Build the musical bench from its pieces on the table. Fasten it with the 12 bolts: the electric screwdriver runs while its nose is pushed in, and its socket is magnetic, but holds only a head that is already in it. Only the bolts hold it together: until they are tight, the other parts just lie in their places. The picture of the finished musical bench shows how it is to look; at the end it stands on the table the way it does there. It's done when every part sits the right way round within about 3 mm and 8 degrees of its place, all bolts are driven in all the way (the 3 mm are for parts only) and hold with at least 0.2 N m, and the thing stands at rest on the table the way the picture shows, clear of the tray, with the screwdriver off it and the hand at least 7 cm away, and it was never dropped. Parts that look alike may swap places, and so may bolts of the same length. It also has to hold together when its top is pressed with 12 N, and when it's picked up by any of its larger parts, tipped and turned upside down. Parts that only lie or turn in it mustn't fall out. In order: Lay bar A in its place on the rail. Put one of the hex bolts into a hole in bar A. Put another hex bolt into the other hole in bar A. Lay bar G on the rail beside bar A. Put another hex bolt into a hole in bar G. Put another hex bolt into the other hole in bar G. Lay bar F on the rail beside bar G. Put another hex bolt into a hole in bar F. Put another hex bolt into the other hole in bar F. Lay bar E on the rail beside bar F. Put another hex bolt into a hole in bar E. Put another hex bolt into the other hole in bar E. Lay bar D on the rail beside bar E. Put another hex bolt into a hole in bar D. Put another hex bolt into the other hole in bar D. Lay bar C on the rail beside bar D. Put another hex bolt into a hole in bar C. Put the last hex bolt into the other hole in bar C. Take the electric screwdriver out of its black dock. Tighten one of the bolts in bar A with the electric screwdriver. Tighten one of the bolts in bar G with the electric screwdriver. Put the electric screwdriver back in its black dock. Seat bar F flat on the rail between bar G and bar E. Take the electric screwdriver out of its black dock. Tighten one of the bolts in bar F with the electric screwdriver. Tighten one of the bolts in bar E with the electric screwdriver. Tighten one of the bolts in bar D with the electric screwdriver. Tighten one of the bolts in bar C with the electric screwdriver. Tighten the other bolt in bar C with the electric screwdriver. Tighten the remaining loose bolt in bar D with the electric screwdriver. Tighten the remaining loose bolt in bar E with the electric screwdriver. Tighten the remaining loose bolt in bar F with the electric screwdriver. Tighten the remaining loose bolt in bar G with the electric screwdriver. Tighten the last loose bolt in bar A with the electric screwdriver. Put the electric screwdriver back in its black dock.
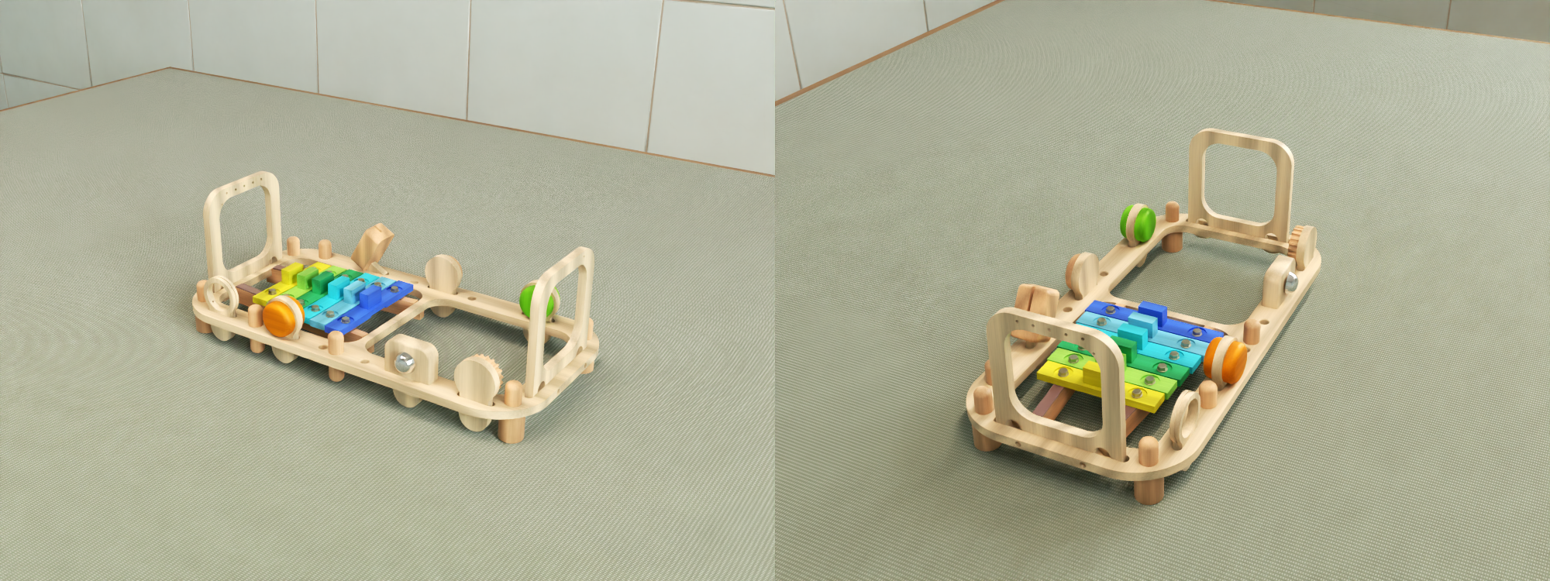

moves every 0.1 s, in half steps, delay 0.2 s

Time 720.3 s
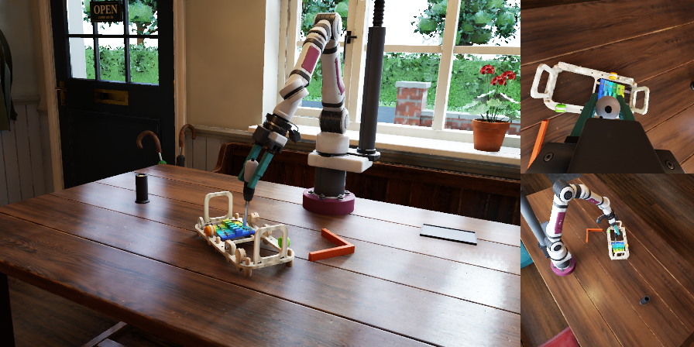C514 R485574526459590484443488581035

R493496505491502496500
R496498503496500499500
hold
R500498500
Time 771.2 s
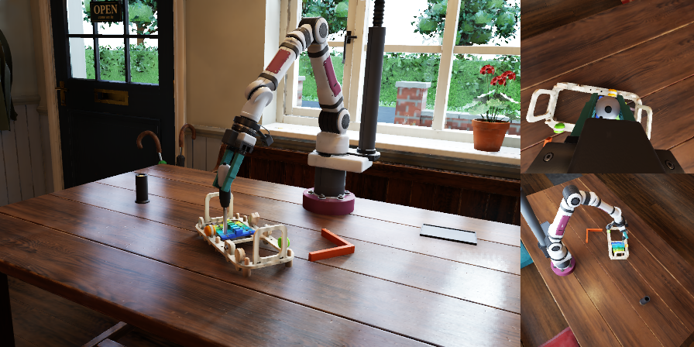C514 R471577522465590474444502583035

hold
hold
hold
hold
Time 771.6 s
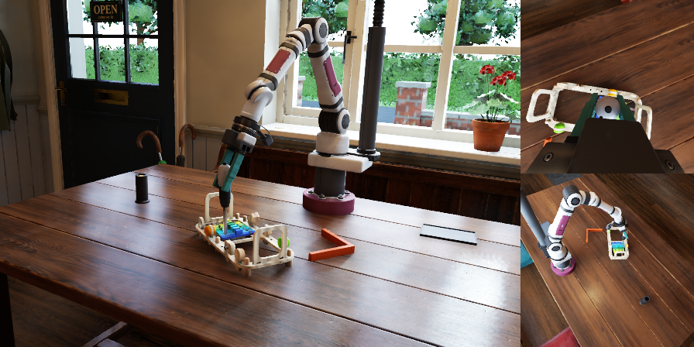C514 R471577522465590474445503583035

hold
hold
hold
hold
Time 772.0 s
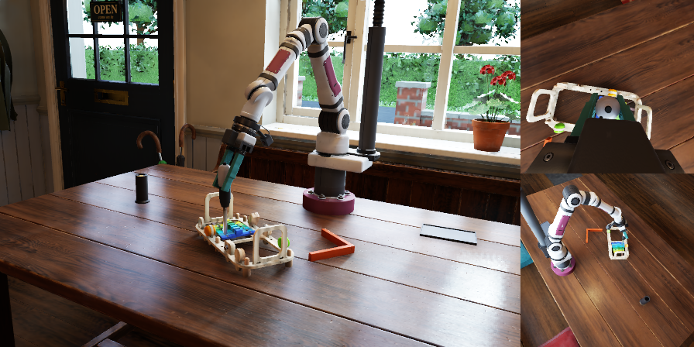C514 R471577522465590474445503583035

hold
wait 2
R500502500
R500498498
R502498498502500500500
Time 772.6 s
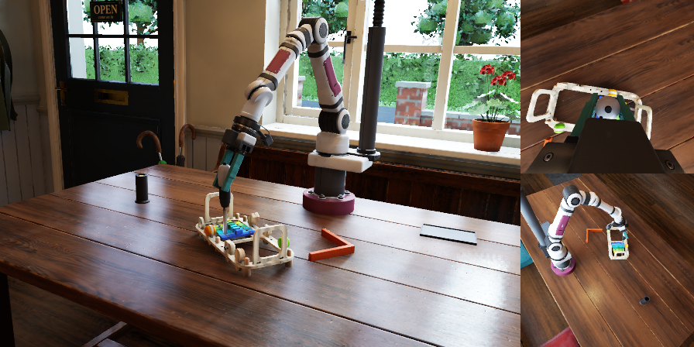C514 R471577522465590474445503583035

R503502493504500501500
R504502489507500505500
R505502485509500504500
R507502482511500506500
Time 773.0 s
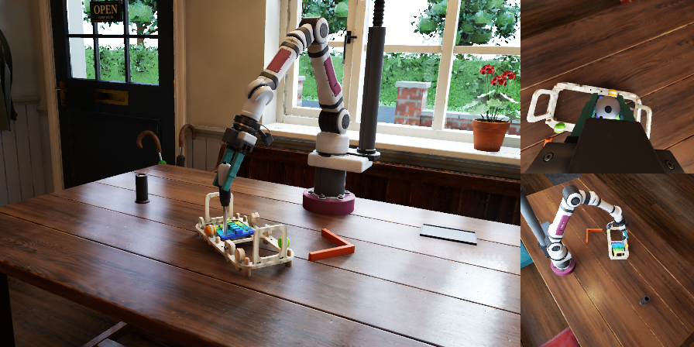C514 R471577521464590477445499583035

R508504480512500508500
R510504478512500510500
R512504477514500510500
R512506475514498510500
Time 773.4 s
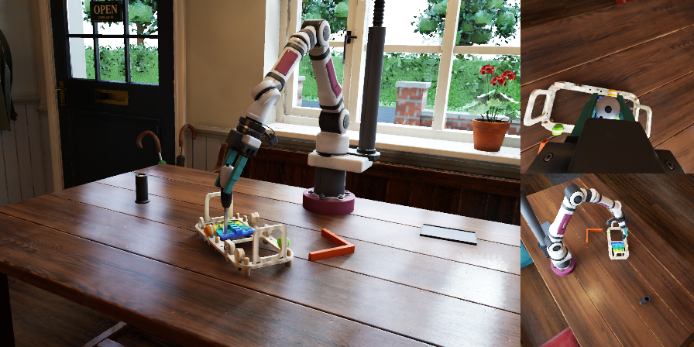C514 R473577517458590487446486583035

R512506475514498510500
R512506475514498510500
R510506478512498508500
R508506480509500506500
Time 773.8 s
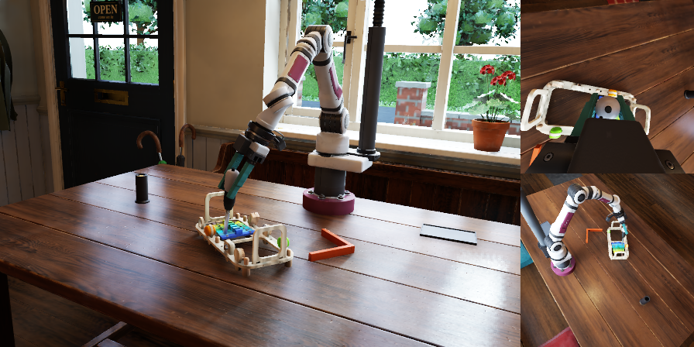C514 R475578514452588499447472580035

R509506484509500506500
R508506486507498507500
R505500493
R497484505493500497500
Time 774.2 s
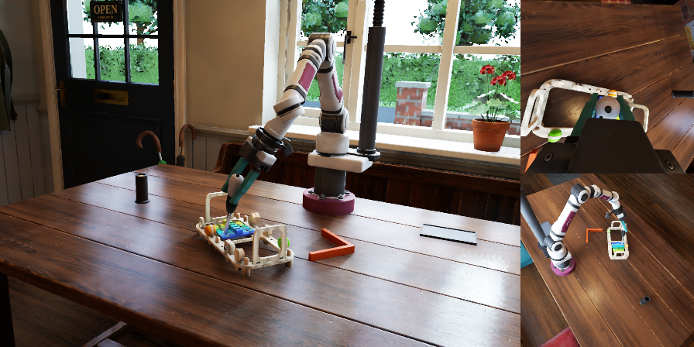C514 R477579510446583509449459576035

R489472516484500491500
R481474528479498488500
R478482533475498486500
R476488537475500484500
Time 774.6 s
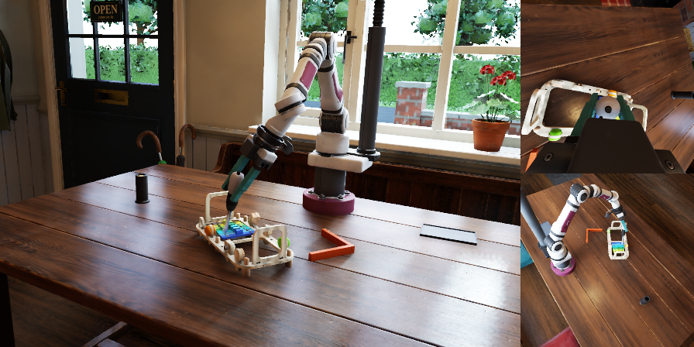C514 R476577511447585505448463577035

R477492539474500482500
R478494537475498484500
R482494532477500488500
R486496523484500491500
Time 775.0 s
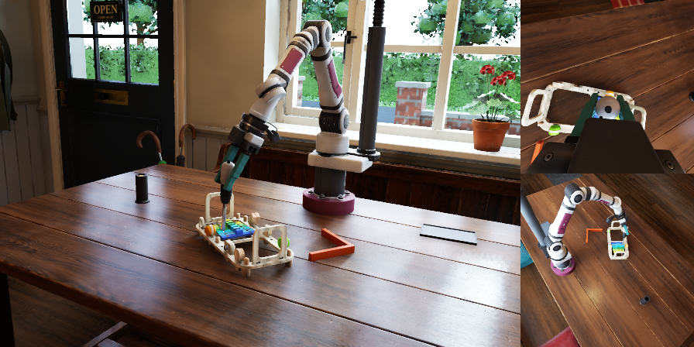C514 R471574519459590485444488582035

R491498516491500494500
hold
hold
R500498500
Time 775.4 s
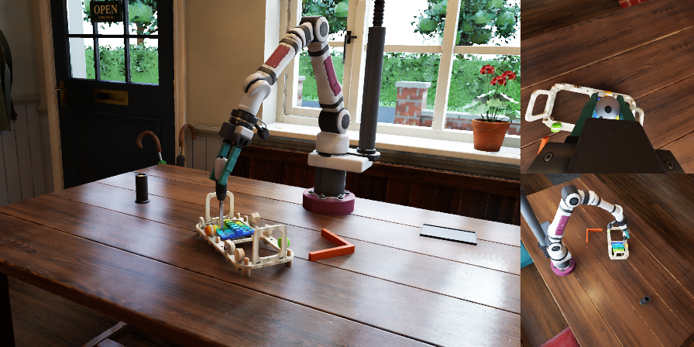C514 R468573523464590475443500582035

hold
hold
hold
hold
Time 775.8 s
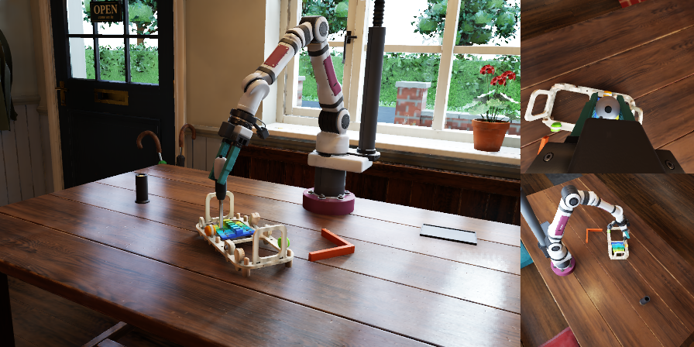C514 R468573524464590475444500583035

hold
hold
hold
hold
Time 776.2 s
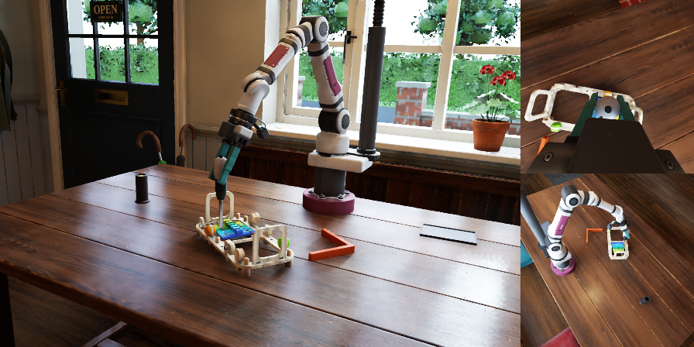C514 R468573524464590475444500583035

hold
hold
hold
hold
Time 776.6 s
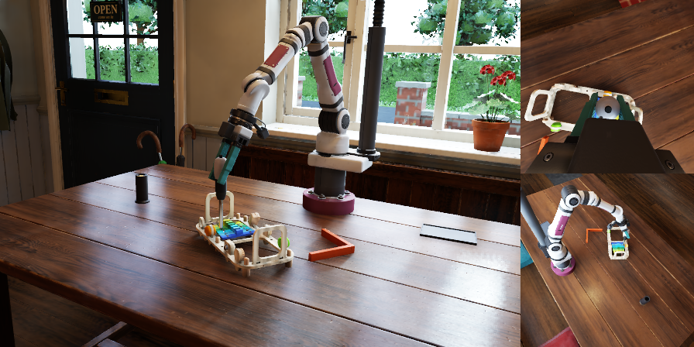C514 R468573524464590475444500583035

hold
R502498500500498502500
R504500501503498504500
R505500503505498503500
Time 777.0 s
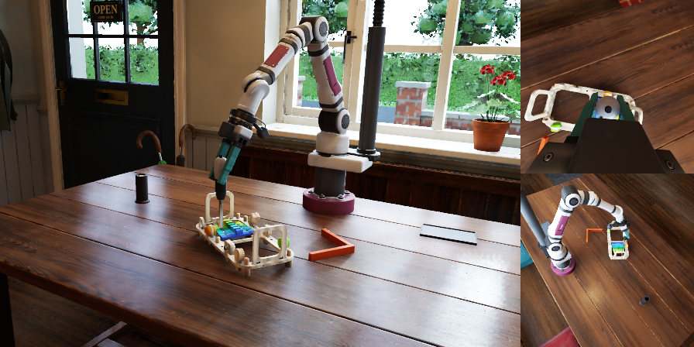C514 R468573524464590475444500583035

R505502505
R507502503
R506502501
R506502499
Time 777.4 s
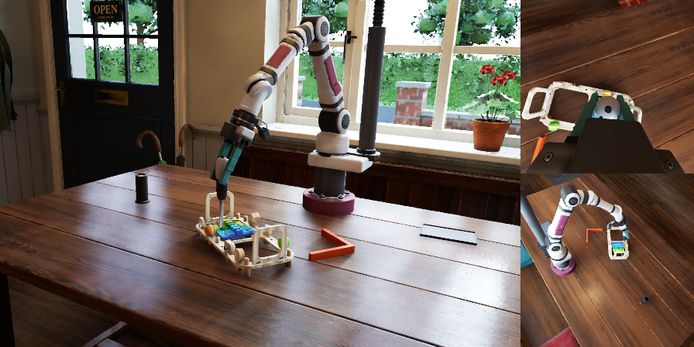C514 R469574524463590477442497582035

R504502499
R504502499
hold
R502500500
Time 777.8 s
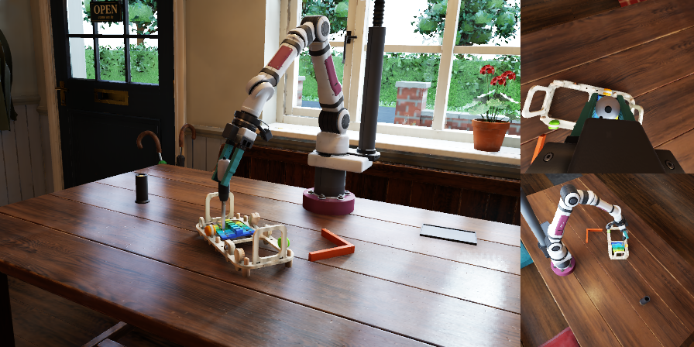C514 R470574524463590477442497582035

R502502500
R502504500
R500504500
R500504500
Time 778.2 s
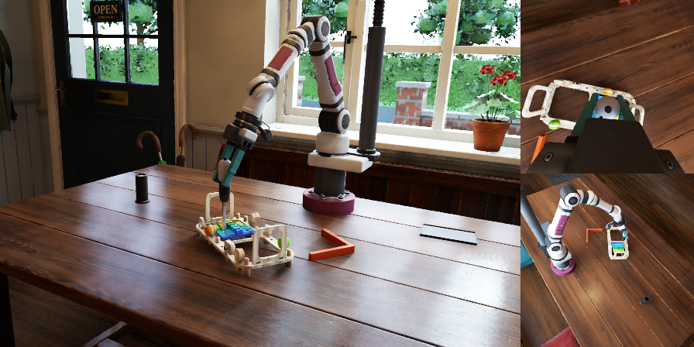C514 R470575524463590477442497582035

R500506502
R500508502
hold
R500506500
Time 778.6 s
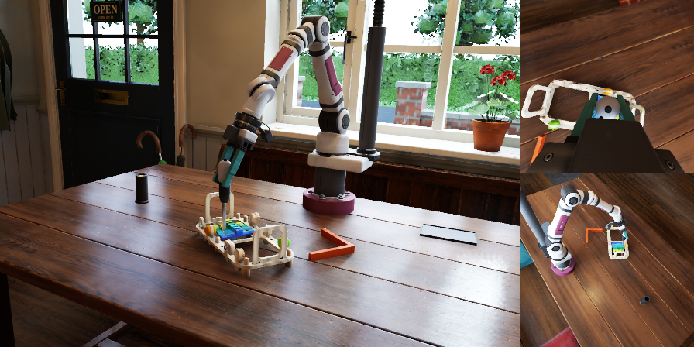C514 R470575524462590476442497582035

hold
hold
hold
hold
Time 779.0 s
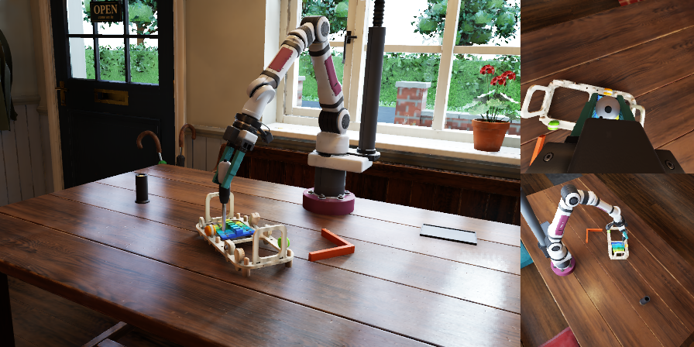C514 R470576524462590476442497582035

hold
hold
hold
hold
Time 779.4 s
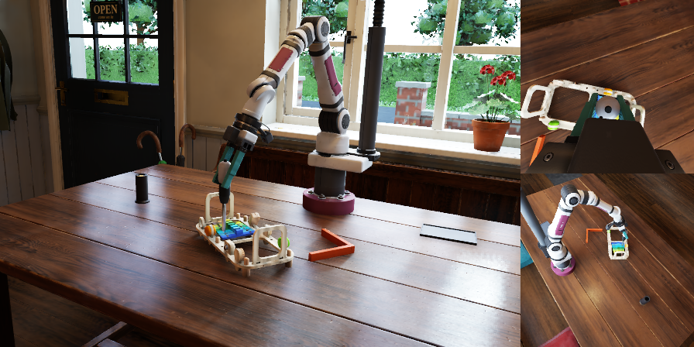C514 R470576524462590476442497582035

hold
hold
hold
hold
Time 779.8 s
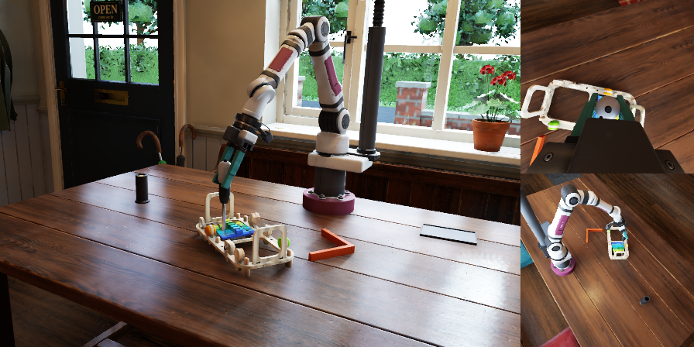C514 R470576524462590476442497582035

R500506500
hold
R500506500
R500506500
hold
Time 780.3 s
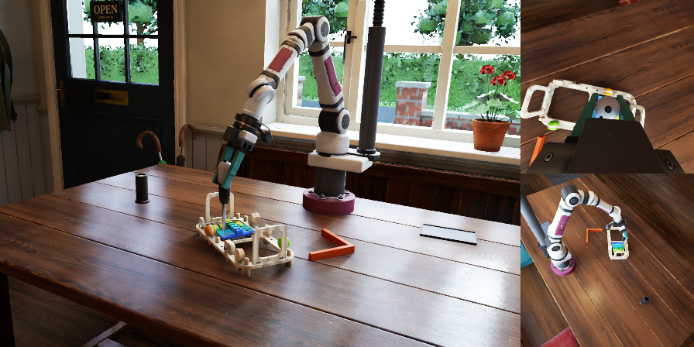C514 R470576524462590477442497582035

R500506500
R500508500
hold
hold
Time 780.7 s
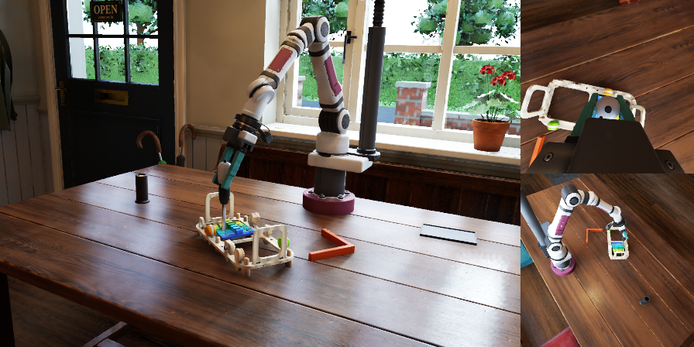C514 R470576524462590477442497582035

hold
hold
R500506500
hold
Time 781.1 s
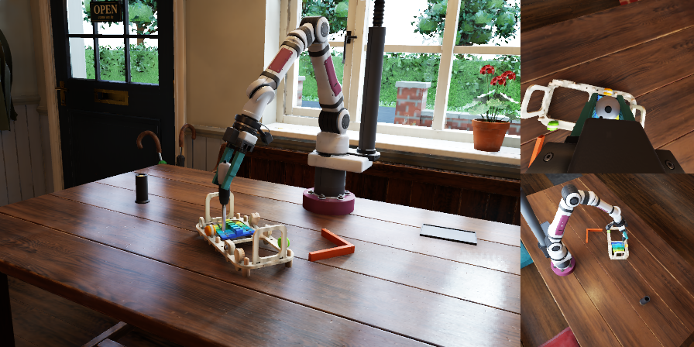C514 R470577524462590476442497582035

R500506500
hold
hold
hold
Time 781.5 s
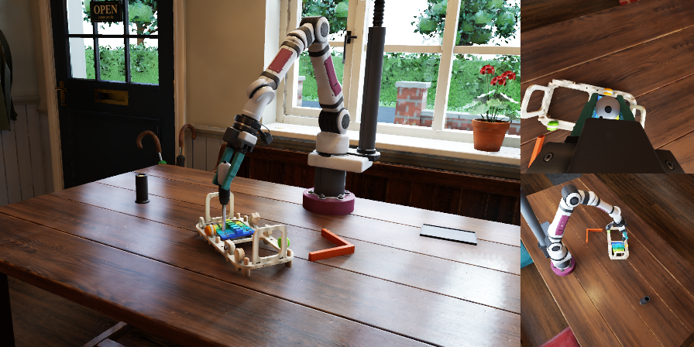C514 R470577524462590477442497582035

hold
hold
hold
hold
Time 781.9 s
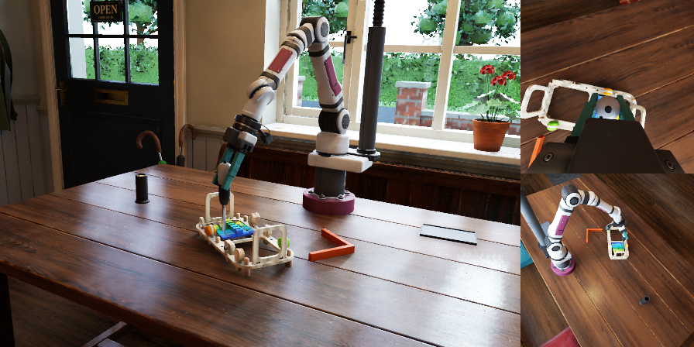C514 R470577524462590477442497582035

R500506502
hold
R500506502
R500508502
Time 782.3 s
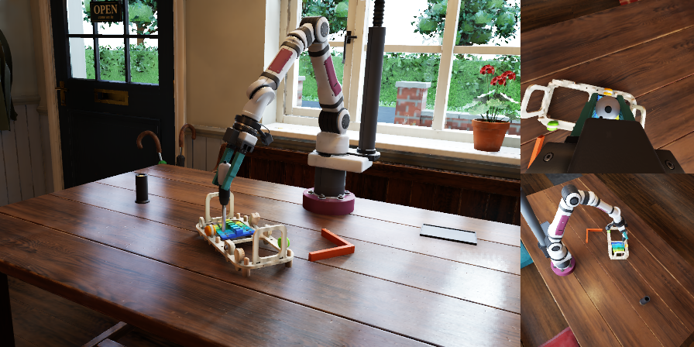C514 R470577524462590476442497582035

hold
hold
hold
R500508500
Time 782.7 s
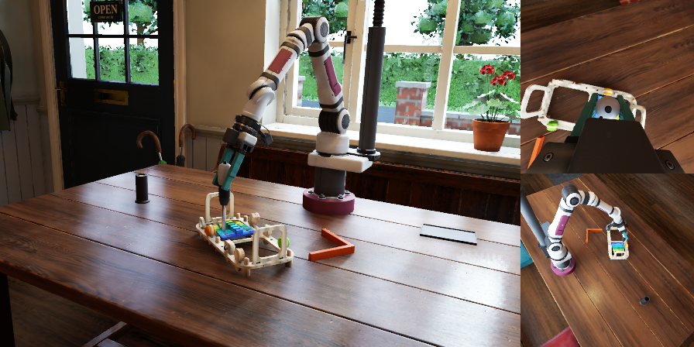C514 R470577524462590476442498582035

hold
hold
hold
R500506502
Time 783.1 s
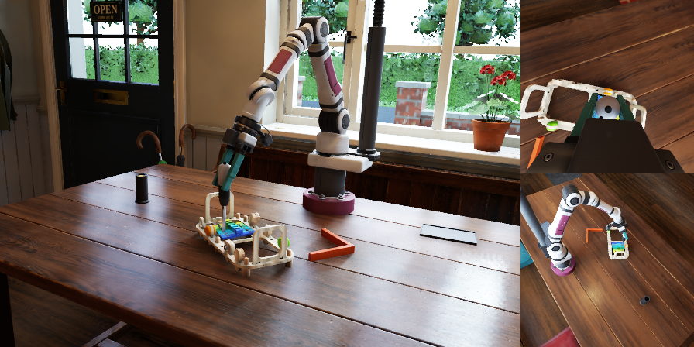C514 R470577524463590477442497582035

hold
hold
hold
hold
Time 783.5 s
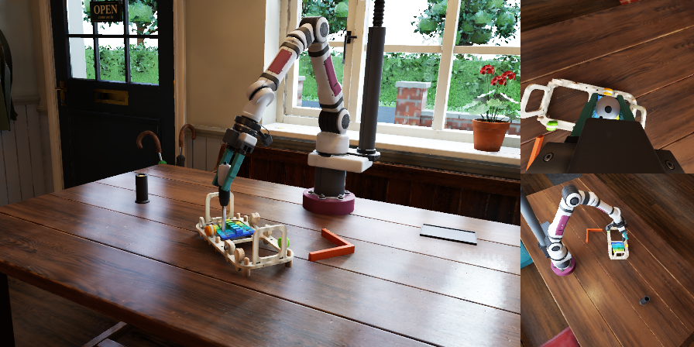C514 R470577524462590476442497582035

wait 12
R500502500
R500498500
R502500498
R501502496502500502500
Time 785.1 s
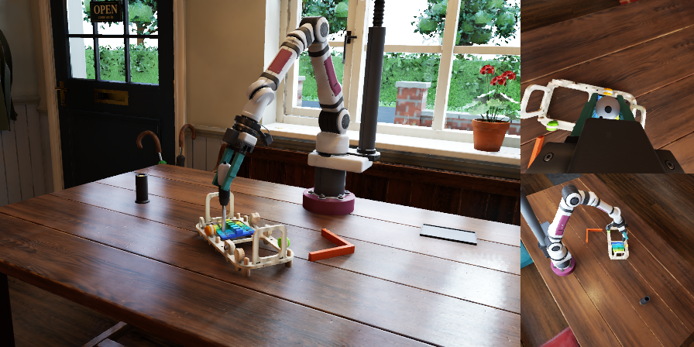C514 R470577524462590476442497582035

R502502489507500503500
R503502485509500504500
R507504482511500506500
R508504480512500508500
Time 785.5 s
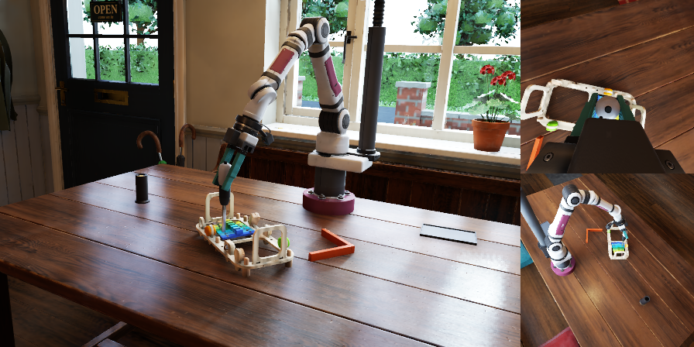C514 R471577523461590481443493582035

R508504478512498510500
R510506478514498510500
R512506475514498510500
R512506475514498510500
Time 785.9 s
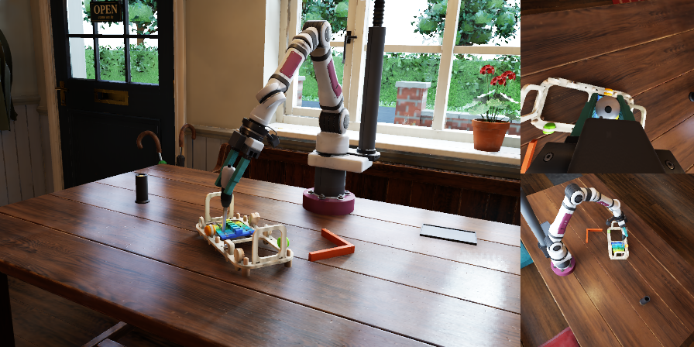C514 R473578518454589494444477579035

R512506475514498510500
R510508478514500510500
R508508480512500508500
R507506484509498506500
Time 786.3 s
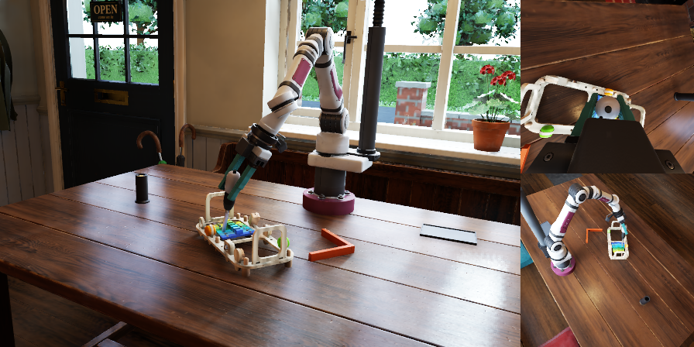C514 R475579514447585506446462575035

R508506486507498505500
R506502491505500503500
R499488504496500499500
R489474516484500493500
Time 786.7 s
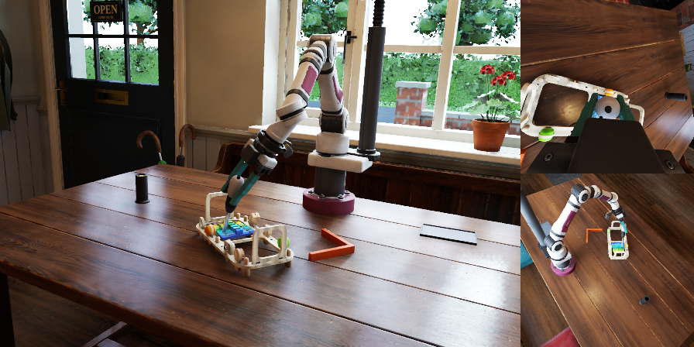C514 R477580512444582512448453571035

R481470530477500488500
R478478537473502485500
R475484539470502483500
R475490539472502483500
